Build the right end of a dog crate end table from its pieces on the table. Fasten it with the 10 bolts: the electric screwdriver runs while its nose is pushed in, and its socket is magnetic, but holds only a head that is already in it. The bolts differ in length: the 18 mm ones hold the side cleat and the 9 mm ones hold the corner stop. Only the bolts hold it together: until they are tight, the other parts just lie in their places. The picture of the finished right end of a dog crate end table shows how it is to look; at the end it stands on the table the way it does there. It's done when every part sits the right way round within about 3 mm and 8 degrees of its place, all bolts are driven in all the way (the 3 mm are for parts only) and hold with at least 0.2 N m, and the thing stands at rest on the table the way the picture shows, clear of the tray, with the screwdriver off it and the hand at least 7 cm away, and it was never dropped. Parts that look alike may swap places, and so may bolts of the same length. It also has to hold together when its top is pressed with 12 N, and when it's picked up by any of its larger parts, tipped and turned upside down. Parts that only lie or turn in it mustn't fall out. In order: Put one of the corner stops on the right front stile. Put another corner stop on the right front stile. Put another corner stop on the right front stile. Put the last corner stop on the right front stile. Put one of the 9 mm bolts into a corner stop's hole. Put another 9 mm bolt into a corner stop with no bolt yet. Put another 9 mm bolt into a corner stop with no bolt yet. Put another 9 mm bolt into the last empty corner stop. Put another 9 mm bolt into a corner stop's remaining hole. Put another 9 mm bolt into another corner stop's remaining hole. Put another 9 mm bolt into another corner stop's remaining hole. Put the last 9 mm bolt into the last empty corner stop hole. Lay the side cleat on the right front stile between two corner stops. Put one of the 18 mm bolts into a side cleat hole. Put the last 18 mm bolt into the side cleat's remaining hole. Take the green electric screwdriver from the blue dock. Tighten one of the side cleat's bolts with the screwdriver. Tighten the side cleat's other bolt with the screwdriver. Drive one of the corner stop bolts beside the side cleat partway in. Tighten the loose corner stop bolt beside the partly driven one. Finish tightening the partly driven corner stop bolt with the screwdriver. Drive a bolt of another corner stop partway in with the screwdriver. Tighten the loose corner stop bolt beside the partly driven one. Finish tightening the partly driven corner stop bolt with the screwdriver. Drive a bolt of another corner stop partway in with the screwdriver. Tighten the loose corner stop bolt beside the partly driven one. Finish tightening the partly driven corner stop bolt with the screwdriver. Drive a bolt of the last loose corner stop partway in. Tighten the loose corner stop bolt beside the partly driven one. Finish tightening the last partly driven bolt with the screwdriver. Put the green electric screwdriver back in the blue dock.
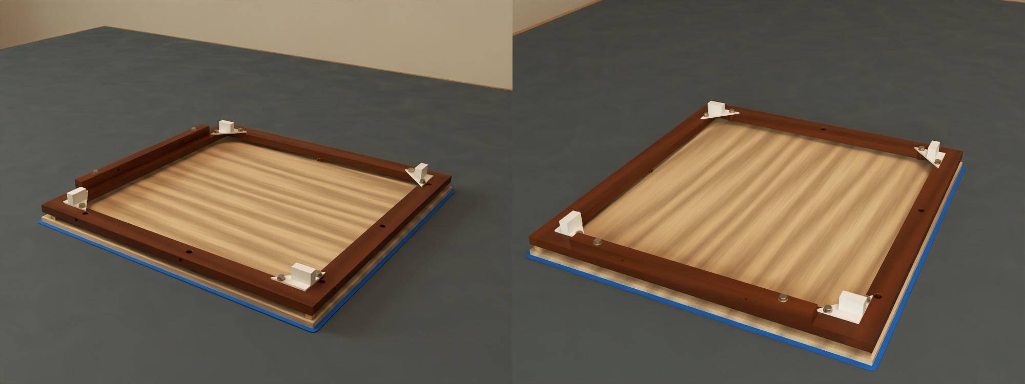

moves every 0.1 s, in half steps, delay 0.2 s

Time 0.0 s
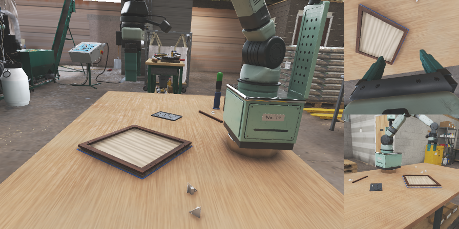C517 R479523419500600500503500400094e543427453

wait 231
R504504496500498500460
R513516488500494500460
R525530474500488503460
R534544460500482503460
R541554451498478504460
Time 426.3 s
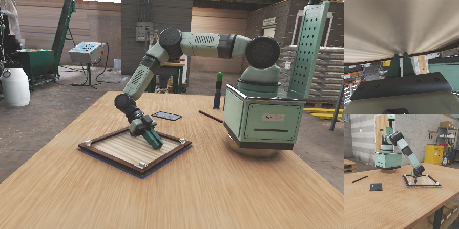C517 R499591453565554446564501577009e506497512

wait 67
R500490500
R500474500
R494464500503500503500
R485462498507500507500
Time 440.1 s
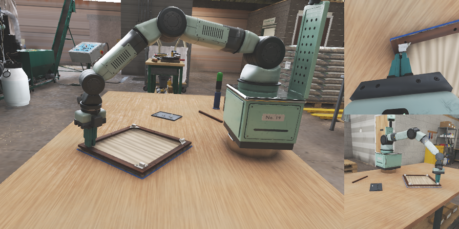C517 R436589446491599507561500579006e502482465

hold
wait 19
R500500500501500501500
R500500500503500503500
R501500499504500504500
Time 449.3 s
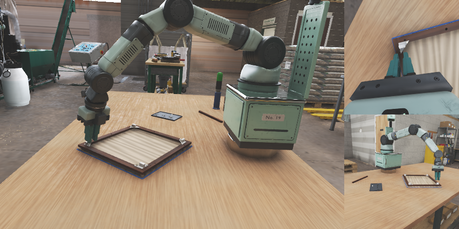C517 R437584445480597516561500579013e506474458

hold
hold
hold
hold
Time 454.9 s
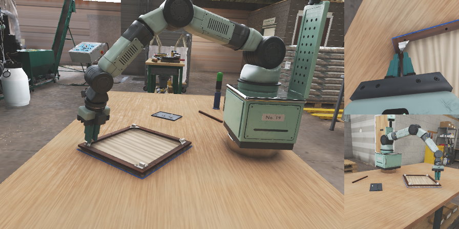C517 R437584445480597516561500579013e506474457

R509484513497514497500
R515488522495524494500
R519496529493532493500
R520500530493536493500
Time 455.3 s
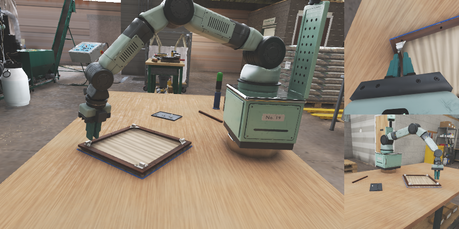C517 R438582447482597516567500574013e507472459

R520500530493536493500
R522500532492536494500
R522500532492536497500
R520500530492536497500
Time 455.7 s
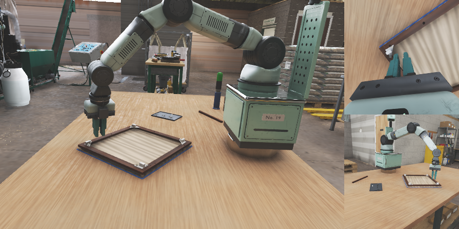C517 R443582454491599514584500554013e506470463

R520500530490536495500
R522500529490536495500
R520498530492536497500
R520500530490536498500
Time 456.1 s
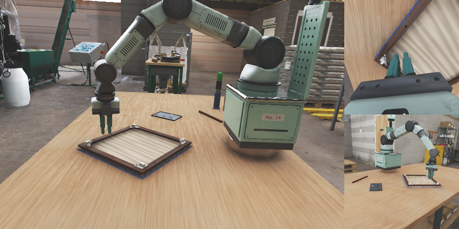C517 R447582460497600509595500532013e506467469

R520500530490536498500
R519500529492534500500
R519498529492536500500
R519500529490536501500
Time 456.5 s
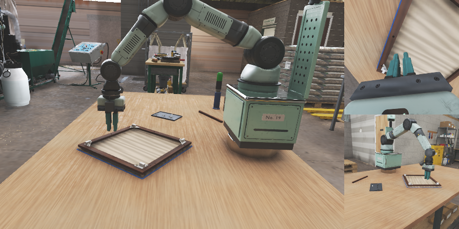C517 R451582466500600503600500506013e507464475

R516500529490536501500
R516498529490534501500e509484524
R517498530491536503500
R517498530490536504500
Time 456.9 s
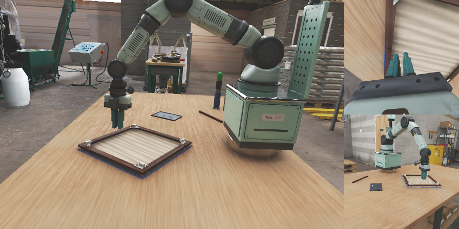C517 R455582473499600495597500475013e509461481

R516498532490536504500
R517500530491536505500
R516500529491536505500
R515498530493536504500
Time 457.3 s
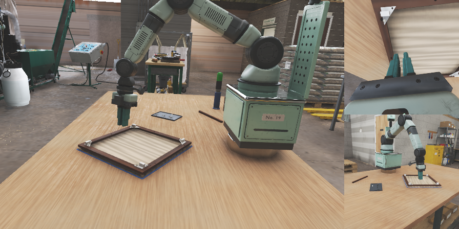C517 R459581480493599489586500449013e511457488

R515498530494534505500
R517498530493534507500
R517498533493536507500
R516500532494536508500
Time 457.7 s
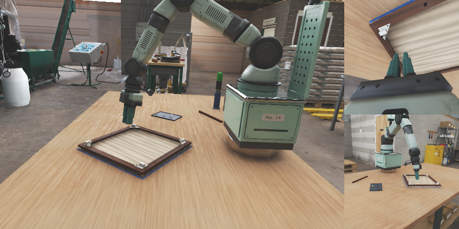C517 R462581486485598486570500428013e513454494

R515500530494536508500
R516498532496536507500
R516498535497536508500
R516498535498536510500
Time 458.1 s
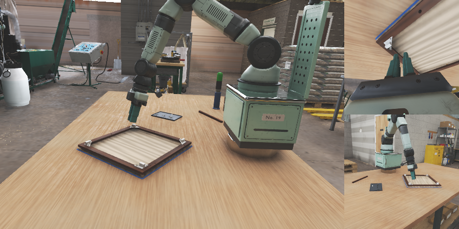C517 R466581493476596487547500412013e517452503

R516500535498536510500
R516500535497536508500
R514500533498536510500
R516498535498536510500
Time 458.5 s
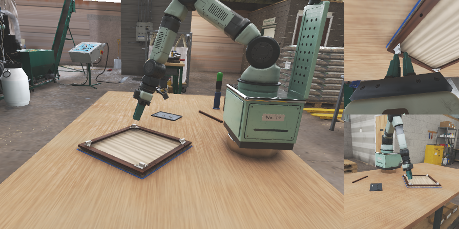C517 R469581500468594492525501403013e521450510

R516498537498536510500
R514498539501536510500
R516500537501534510500
R517500536501534510500e515508530
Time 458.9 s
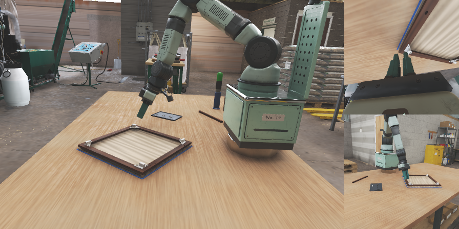C517 R473580509459591502494500400013e524450518

R517498539503536509500
R516498537503536509500
R517498536504536510500
R520500536505536509500e502510514
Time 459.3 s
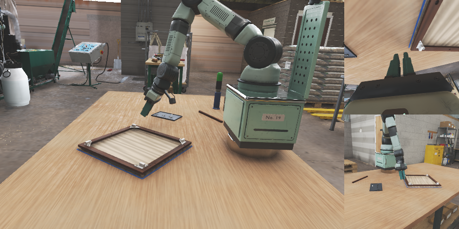C517 R476580517455588515468500405013e527451523

R518498537505536509500
R518500537507536507500
R518500537507536507500
R520498536507536507500
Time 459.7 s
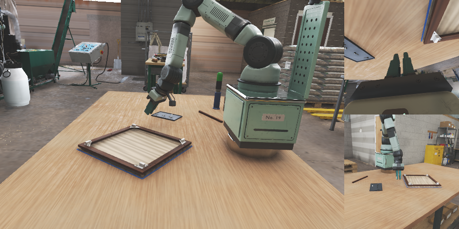C517 R480580525456584531443500418013e528453526

R521498538507536507500
R521498538508536506500
R523498536507536504500e494510503
R523498536507536504500
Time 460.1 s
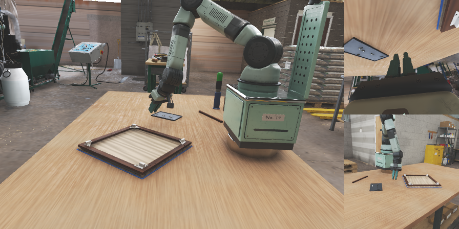C517 R485579534462580546423501436013e526455526

R523500539510536505500
R523500536510536505500
R524498535508536503500
R524498535510536502500
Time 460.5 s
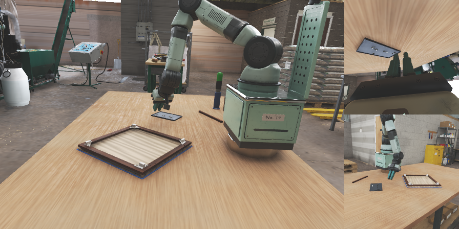C517 R490579542474576560409501459013e525457526

R523498533510536502500e491514503
R523494533510536502500
R524494535511536500500
R524496535510536499500
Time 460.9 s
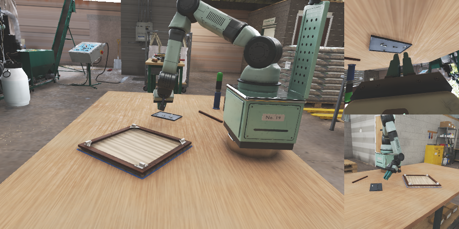C517 R495578549490571570401501486013e523460525

R524498535510536499500
R526496533510536499500
R527498532510536499500e498520513
R526498533509536497500
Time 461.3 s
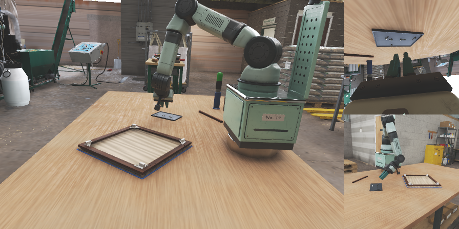C517 R500578557511565575401501513013e521463526

R526498533510536496500
R526498531510534496500
R527500529510534496500
R526508528507534496500
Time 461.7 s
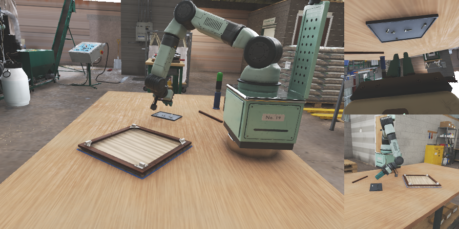C517 R506577564532559574408501539013e521467528

R522520523506530495500
R514536515504518496500
R505538506
R501524501500502500500
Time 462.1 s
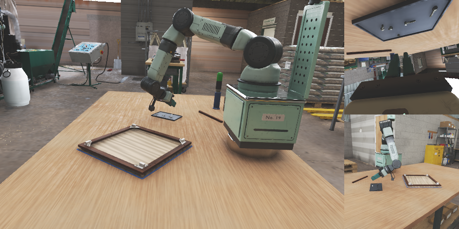C517 R511580569551554567420501560013e520475531

hold
hold
hold
hold
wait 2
